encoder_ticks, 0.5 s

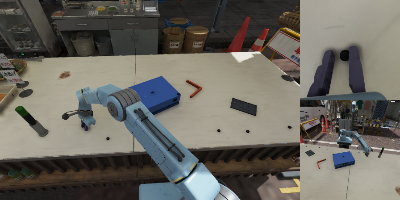R joints -38 70 15 53 -6 69 62, 504 531 16, -29 29 -91, 70 71 0, 24. Torso joints 476. Base. Camera 20 180 705, 69 -4 -72, -6 -100 0
1618,2848,2213,2649,1978,2836,2754,24,476,0,0,2048

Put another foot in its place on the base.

1617,2850,2212,2647,1979,2834,2754,24,476,0,0,2048
